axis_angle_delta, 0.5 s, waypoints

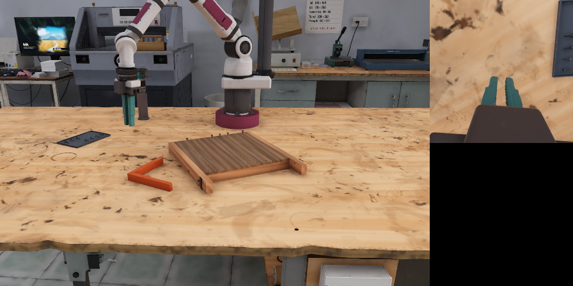R 244 -355 72, 2 -3 -100, -59 -81 2, 12. Camera 1349 -32 384, -94 -4 -33, -4 100 -1

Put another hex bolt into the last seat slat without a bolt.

position: -2.0 -5.9 -0.1; rotation: 0.17 0.12 -0.98 34.0
